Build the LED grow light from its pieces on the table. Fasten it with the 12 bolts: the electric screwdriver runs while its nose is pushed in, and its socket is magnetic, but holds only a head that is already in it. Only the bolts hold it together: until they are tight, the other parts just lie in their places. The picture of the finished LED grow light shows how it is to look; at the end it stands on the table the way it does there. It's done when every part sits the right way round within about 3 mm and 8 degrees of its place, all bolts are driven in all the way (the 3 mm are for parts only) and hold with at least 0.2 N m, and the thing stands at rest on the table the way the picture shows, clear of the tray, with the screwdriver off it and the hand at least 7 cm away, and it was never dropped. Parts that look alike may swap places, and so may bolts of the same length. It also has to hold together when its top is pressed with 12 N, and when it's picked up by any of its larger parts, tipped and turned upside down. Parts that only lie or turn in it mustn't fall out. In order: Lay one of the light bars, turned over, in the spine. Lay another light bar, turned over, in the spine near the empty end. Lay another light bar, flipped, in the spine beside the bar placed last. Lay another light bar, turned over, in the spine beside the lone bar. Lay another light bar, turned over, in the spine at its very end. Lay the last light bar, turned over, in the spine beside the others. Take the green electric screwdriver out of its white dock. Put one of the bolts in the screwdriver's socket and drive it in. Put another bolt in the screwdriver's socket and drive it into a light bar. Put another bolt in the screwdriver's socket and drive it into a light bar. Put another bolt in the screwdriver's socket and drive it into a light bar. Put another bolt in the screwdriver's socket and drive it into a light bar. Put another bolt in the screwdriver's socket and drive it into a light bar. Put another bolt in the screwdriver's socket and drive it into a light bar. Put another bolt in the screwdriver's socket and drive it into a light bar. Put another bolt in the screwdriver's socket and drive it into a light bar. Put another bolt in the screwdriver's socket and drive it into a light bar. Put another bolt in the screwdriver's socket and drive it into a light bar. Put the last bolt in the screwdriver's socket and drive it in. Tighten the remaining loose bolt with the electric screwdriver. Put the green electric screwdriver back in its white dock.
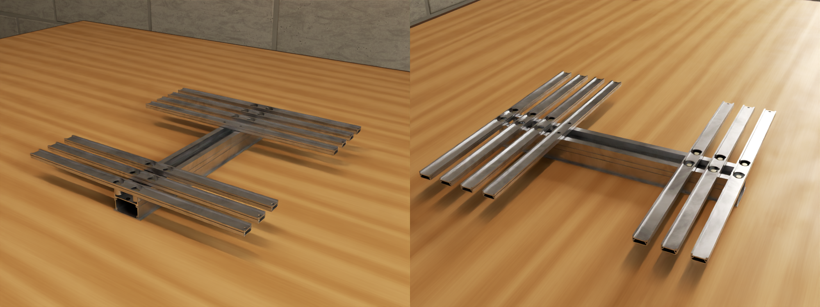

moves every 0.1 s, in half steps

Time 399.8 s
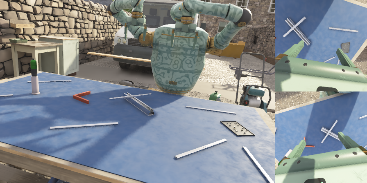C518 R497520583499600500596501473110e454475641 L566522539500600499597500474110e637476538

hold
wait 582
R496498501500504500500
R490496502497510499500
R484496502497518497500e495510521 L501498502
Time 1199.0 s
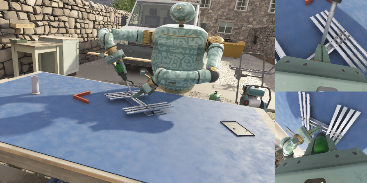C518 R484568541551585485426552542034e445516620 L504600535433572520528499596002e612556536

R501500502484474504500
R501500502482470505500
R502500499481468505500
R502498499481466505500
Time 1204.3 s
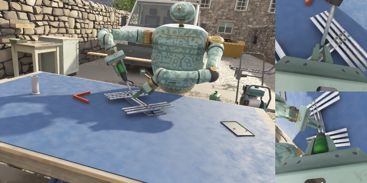C518 R484569541551585486420541456034e445517620 L504600535433572520528499596013e611556537

hold
R500496500
hold
R498494501 L506498500
R496490501 L508494499
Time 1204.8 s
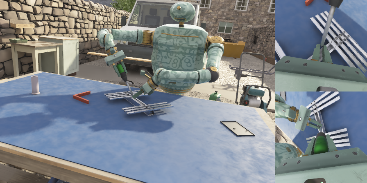C518 R484569540552585486420541456034e445518620 L504600535433571520528499596010e612556537

R493484505 L516486496
R492480507499500503500 L524476495500498500505
R499482515501500508500 L538476487504492494500
R510484526504500516500 L550484481513484489497
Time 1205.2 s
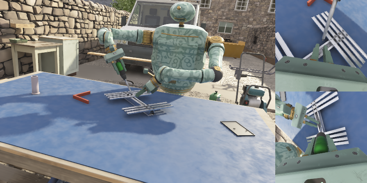C518 R483566541550585486420540456034e445516621 L508597534433572520526498596014e617555534

R524484544506500526500 L571496473521472483500
R535480562507500536500e498460516 L590502465527462477500
R540476570510500541500 L600504459532456473500e569484484
R539476573511502541500e507458497 L605504455533452470500
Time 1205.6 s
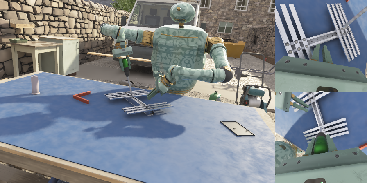C518 R489563554526596491412520458034e445508624 L527596526441579517497477597011e630553530

R532482561509502533500 L606500457530450471500
R522500545506500526500 L606506459529448469500
R513514523504500516500 L605504455527448470500
R506526510 L607504454526446473500
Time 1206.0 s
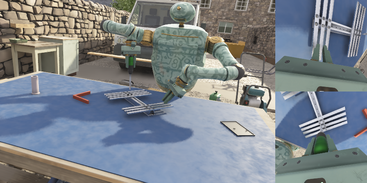C518 R494562563506600495409503459034e446504622 L549597517452587514456462581011e645548530

R504526505 L605502455522444474500
R501516504 L606502453521444472500
R501506502 L608504452520442473500
R500500500501500502500 L606504453518442474500
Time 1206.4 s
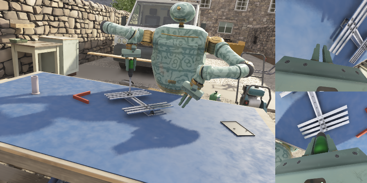C518 R494566564506600495409504459034e446506622 L571597506464593511421463549011e657543531

L606502453516440475500
L607502454514440475500
L606502457510440477500
L607502456508438476500
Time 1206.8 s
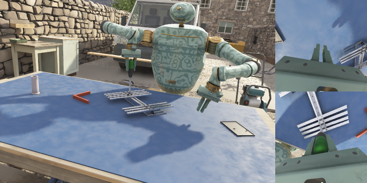C518 R494566563505600495409503459034e446506621 L593598496476597507403476505011e667539534

L607502456506440476500
L607502456504440477500
L607502454503438480500
L603502456501438480500
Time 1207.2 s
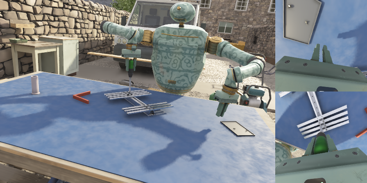C518 R494566563505600495409503459034e446506621 L616599486489599503409492460011e673536536

L588510462500448483500
L568520471499460485500
L541532484498476490500
L519538493498490494500
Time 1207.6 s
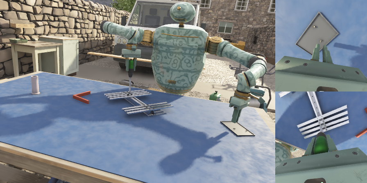C518 R494566563505600495409503459034e446506621 L631603480499600502425500434011e674537537

L506532498497498499500
L500520500
hold
hold
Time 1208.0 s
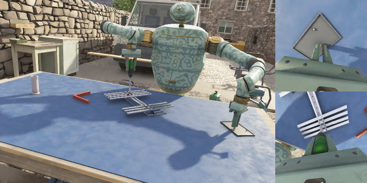C518 R494566563505600495409503459034e446506621 L632608479499600501425500433011e674539537

L501500502
hold
hold
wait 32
R503502501
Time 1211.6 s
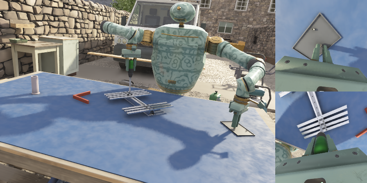C518 R494566563505600495409503459034e446506621 L632608479499600501425500433011e674539538

R503508501 L501500502
R503508501 L501504502
R502502499501500502500 L500508500
R502500499 L500510500
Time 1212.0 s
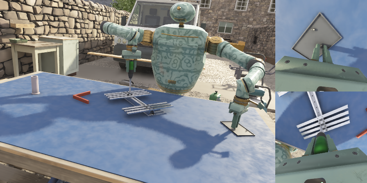C518 R495568563504600496409502459034e446507620 L632610479499600501425500433011e673539538

L501510502
R503500501502500499500 L501506502
hold
R502500499 L500500500
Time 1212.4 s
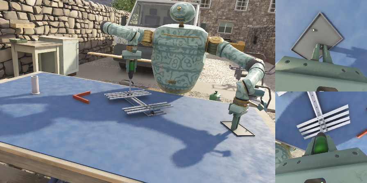C518 R495569563505600497409503459034e446507619 L632611479499600501425500433011e673540538

R502498499501500502500 L501500502500500500503
R503498501
R503500501501500502500 L500498500500500500493
hold
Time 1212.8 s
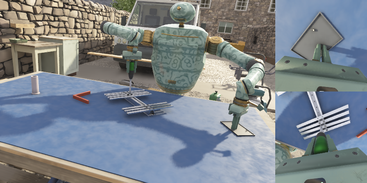C518 R495569563504600497409502459034e447506618 L632611479499600501425500433006e673540538

hold
R501498502503500501500
R500498500
R501498497
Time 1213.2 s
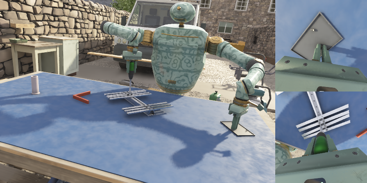C518 R495569563503600499409502459034e447506617 L632611479499600501425500433007e673540537

R502498495
R503498497
R506498500501500502500
L501500502
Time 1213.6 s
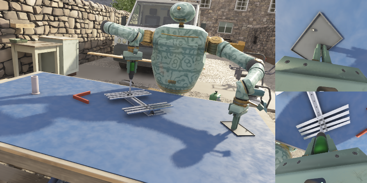C518 R496569562501600500409501459034e448506616 L632611479499600501425500433007e673540537

R501498502
hold
R500500500500500500500
hold
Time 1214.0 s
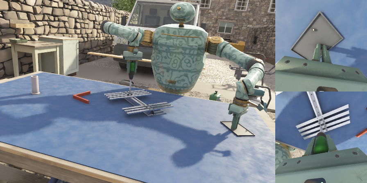C518 R496569562502600500409501459034e448506616 L632611479499600501425500433007e673540538

hold
hold
hold
hold
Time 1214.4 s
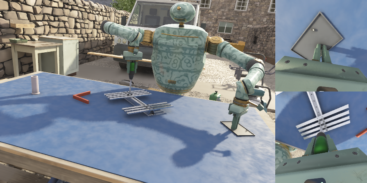C518 R496569562501600500409501459034e448506615 L632611479499600501425500433007e673540538

R500498500500500500500
hold
hold
hold
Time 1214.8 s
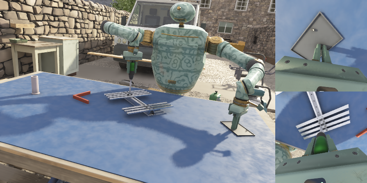C518 R496569562502600500409501459034e448506615 L632611479499600501425500433007e673540538

hold
hold
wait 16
R500500500 L500496500
R500504500 L500494500
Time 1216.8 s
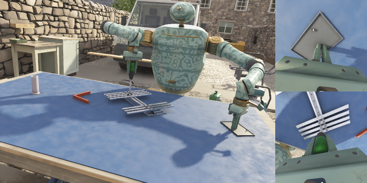C518 R496569562502600500409502459034e448506615 L632611479499600501425500433007e673540537

R501506502 L501490502
R501510502 L501486502500502500500
L500486500500512500500
L502492499500524500500
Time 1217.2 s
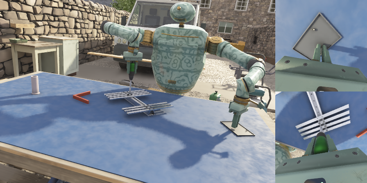C518 R496570562501600500409501459034e448506615 L632608479499600501423500436007e674539537

R500506500 L503498501500538500500
L501500502500550500500
L500502500500546500500
L500504500500532500500
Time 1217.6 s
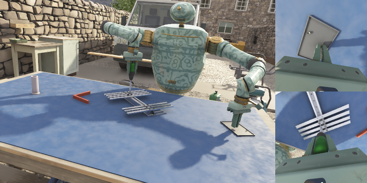C518 R496570562501600500409501459034e448506615 L632609480500600501407500463007e674538537

L500508500500518500500
R500506500 L500510500
L500510500
L500506500
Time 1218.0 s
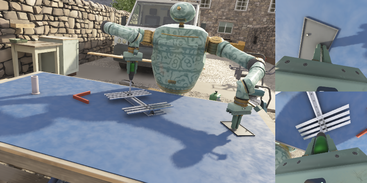C518 R496570562501600500409501459034e448506615 L632610480500600501404500471007e673539537

hold
R501506502 L499500503500500500507
hold
L500500500
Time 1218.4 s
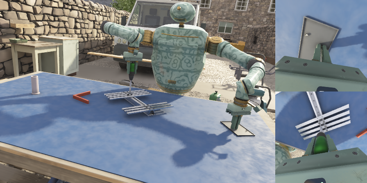C518 R496570562501600500409501459034e448506615 L632611480500600501404500471007e673539537

hold
hold
hold
L500498500
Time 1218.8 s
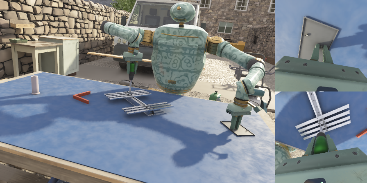C518 R496571562501600500409501459034e448506615 L632611480500600501404500471014e673539537

hold
R500506500
L501498502
L500498504
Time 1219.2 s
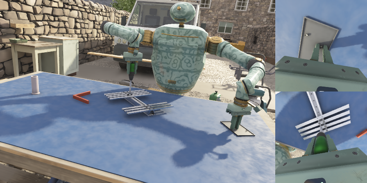C518 R496571562501600500409501459034e448506615 L632611480500600501404500471014e673539537

L498498507
L497500510
L497500510
R500506500 L498502507
